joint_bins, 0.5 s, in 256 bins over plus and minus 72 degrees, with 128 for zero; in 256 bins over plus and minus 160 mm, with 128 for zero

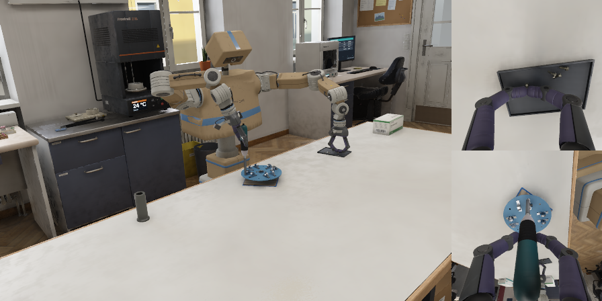R joints 126 49 -108 113 -65 24 1, 405 -224 188, 13 35 -93, -94 34 0, 24, tips 0 -19 145, 0 21 146. L joints 98 31 -114 64 -73 13 129, 488 350 7, 0 0 -100, -100 -8 0, 0, tips 0 8 129, 0 -6 130. Torso joints 400. Base. Camera 1536 -1216 643, -75 59 -31, 63 77 -7

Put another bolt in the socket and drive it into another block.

128 128 128 128 128 128 128 18 128 128 128 128 128 128 129 128 128 128 127 128 128 0 128 128 128 128 128 128 128 128 128 128
